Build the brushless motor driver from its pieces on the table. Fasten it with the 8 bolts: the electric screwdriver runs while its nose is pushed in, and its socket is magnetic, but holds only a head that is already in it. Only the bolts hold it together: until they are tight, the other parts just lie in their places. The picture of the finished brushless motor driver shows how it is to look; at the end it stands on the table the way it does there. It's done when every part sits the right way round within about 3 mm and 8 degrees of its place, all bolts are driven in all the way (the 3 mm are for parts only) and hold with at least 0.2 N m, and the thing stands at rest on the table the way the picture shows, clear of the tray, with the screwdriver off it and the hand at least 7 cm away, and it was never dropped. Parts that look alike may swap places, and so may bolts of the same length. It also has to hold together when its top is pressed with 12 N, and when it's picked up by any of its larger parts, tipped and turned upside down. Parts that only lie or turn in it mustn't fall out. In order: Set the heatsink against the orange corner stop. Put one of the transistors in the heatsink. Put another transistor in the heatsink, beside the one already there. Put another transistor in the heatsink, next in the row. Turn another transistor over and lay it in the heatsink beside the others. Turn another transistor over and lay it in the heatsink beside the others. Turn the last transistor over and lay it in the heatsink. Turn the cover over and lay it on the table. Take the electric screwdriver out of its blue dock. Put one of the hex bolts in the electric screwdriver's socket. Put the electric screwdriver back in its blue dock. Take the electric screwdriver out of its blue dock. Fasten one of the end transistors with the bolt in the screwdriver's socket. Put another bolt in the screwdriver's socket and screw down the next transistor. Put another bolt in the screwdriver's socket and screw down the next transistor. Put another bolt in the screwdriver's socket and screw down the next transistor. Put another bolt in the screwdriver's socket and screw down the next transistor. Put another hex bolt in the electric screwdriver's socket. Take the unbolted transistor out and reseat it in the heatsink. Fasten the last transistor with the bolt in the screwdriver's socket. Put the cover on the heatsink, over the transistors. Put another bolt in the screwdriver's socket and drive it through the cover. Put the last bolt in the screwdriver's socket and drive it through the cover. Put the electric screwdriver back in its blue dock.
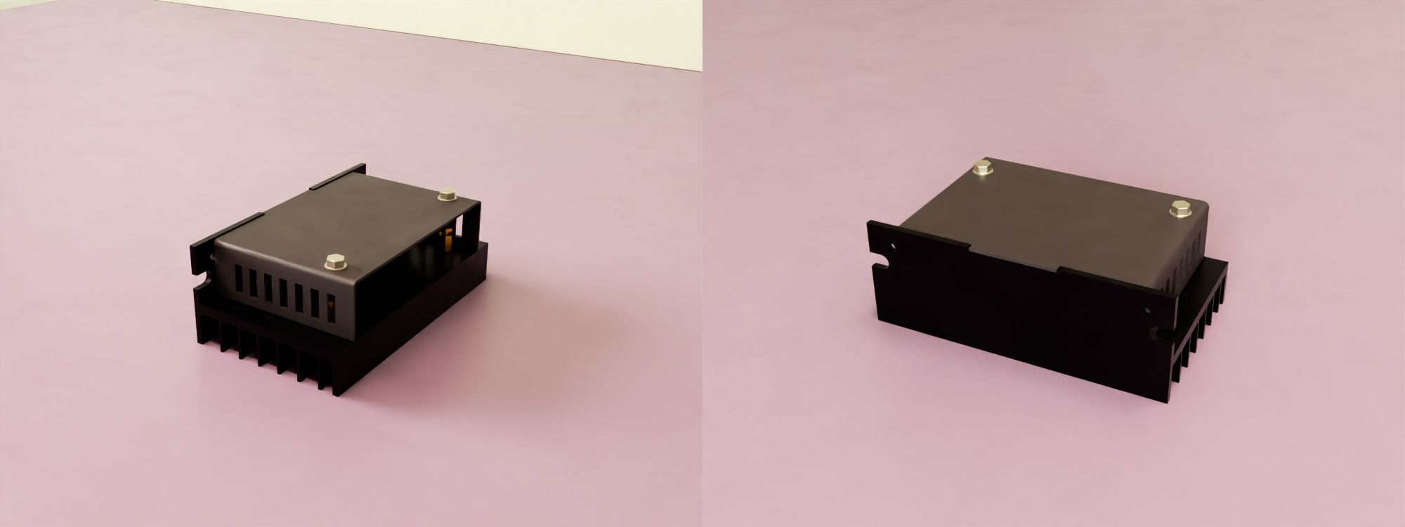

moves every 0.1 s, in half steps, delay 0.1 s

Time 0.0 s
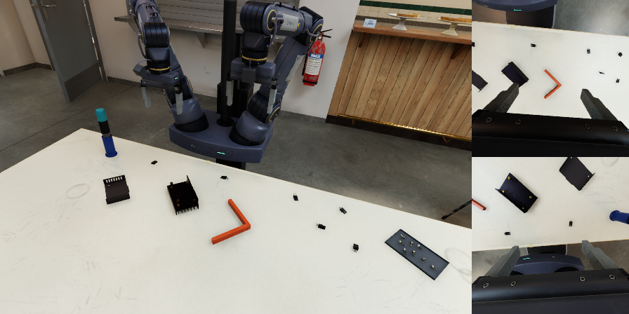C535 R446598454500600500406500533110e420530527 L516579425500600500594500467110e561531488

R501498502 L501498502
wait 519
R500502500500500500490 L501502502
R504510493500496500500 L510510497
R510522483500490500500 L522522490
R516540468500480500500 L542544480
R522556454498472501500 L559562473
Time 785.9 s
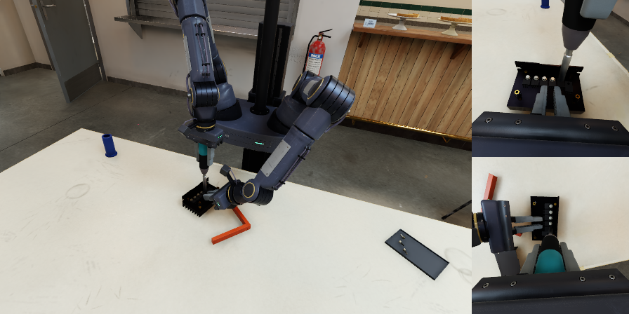C535 R483629424499600498413501550033e468510473 L486658415434556549560500580011e564559402

hold
hold
hold
hold
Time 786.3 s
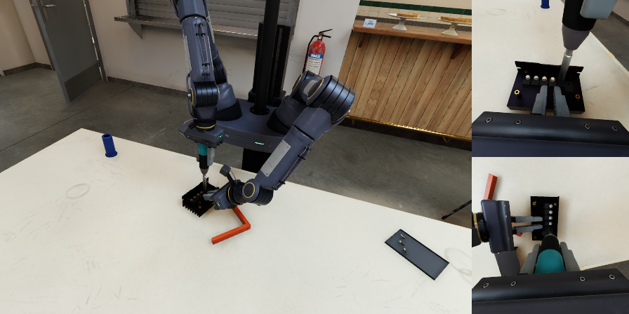C535 R483629424499600497413501550033e468510473 L486658415434557549560500580011e564559402

hold
hold
hold
hold
hold
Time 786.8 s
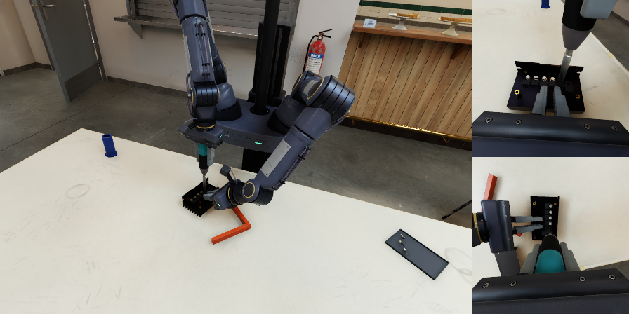C535 R483629424499600498413501550033e468510473 L486658415434557549560500580011e564559402

hold
hold
hold
hold
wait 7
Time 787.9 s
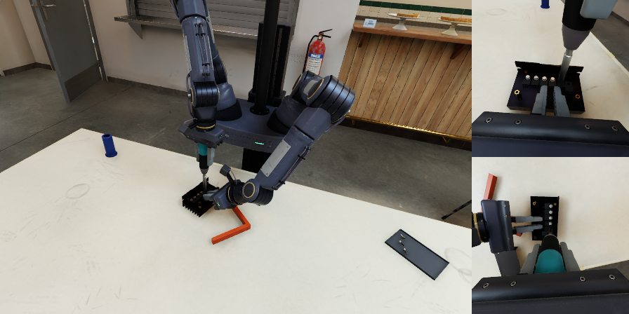C535 R483629424499600498413501550033e468510473 L486658415434557549560500580011e564559402

hold
hold
hold
hold
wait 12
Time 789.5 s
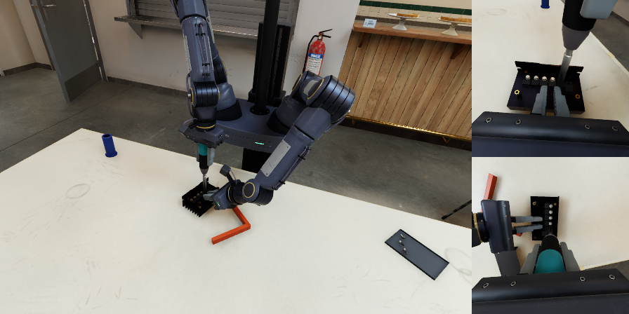C535 R483629424499600498413501550033e468510473 L486658415434557549560500580011e564559402

hold
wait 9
R499502502
R499506502
R499510502
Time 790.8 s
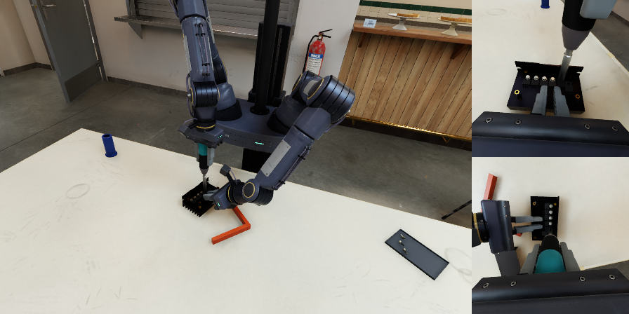C535 R483629424500600497413501550033e468510473 L486658415434557549560500580011e564559402

R501510502
hold
R499506502
R499506502
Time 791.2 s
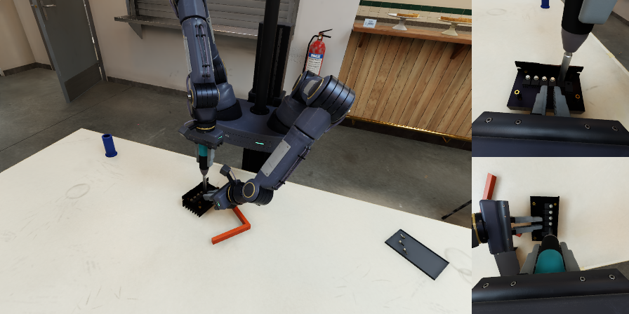C535 R483630424499600498413501550033e469511472 L486658415434557549560500580011e564559402

hold
hold
hold
hold
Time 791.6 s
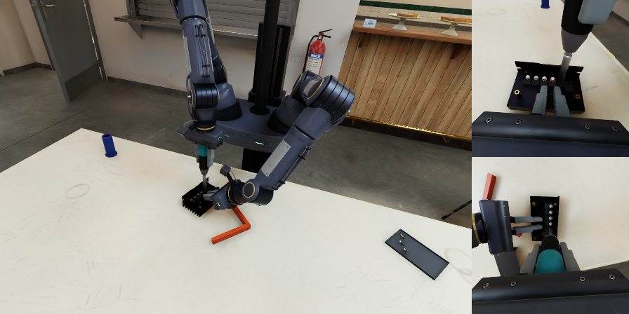C535 R483630424500600498413501550033e469511472 L486658415434557549560500580011e564559402

hold
R499506502
hold
hold
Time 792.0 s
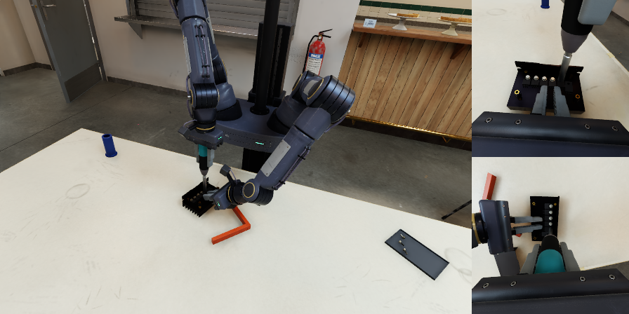C535 R483630424500600498413501550033e468511472 L486658415434557549560500580011e564559402

R499506502501500502500
hold
hold
hold
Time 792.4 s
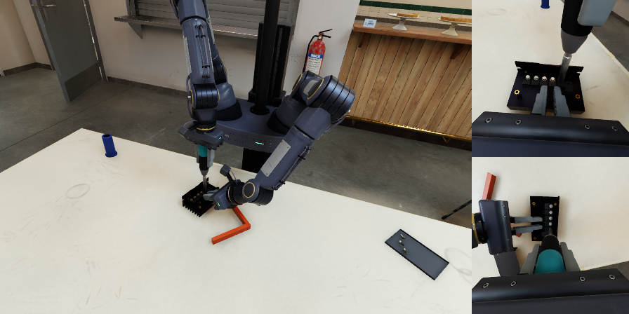C535 R483631424499600498413501550033e469511472 L486658415434557549560500580011e564559402

R499506502
hold
hold
hold
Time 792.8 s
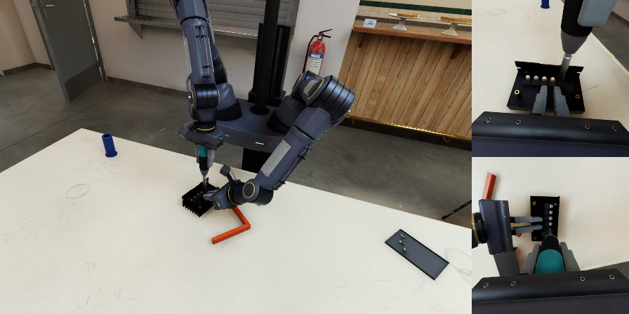C535 R483631424499600498413500549033e469511472 L486658415434557549560500580011e564559402

hold
hold
hold
hold
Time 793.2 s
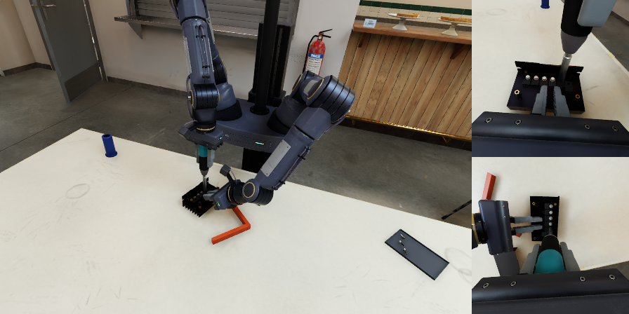C535 R483631424499600498413500550033e469511472 L486658415434557549560500580011e564559402

hold
R497498503
R497494503
R497496503
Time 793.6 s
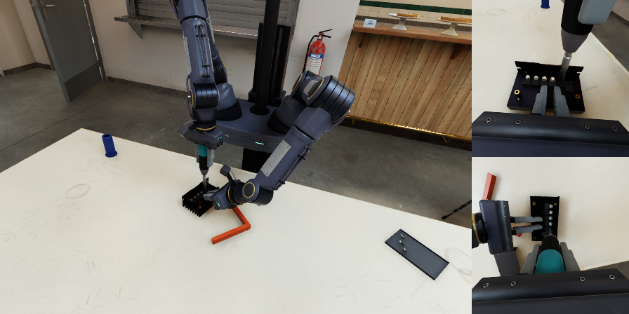C535 R483630424500600498413501550033e469511472 L486658415434556549560500580011e564559402

hold
hold
hold
hold
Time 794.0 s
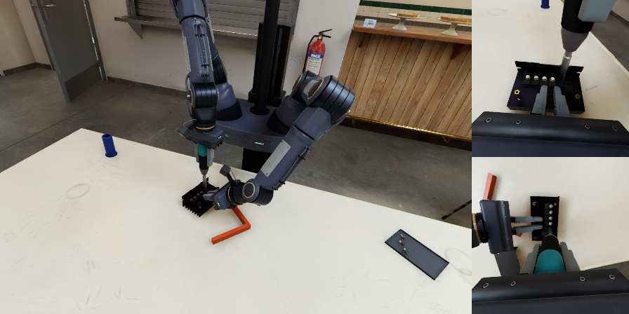C535 R483630424500600498413501550033e468511473 L486658415434556549560500580011e564559402

hold
hold
hold
hold
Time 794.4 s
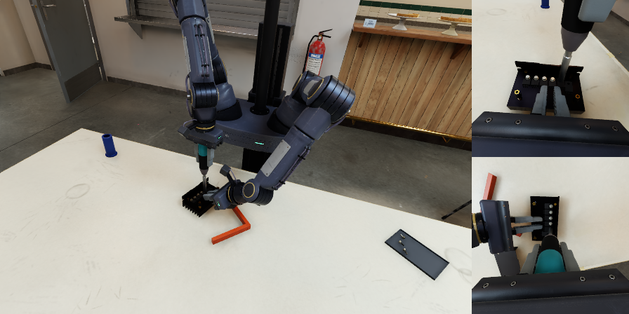C535 R483630424500600498413501550033e468511473 L486658415434557549560500580011e564559402

hold
hold
hold
hold
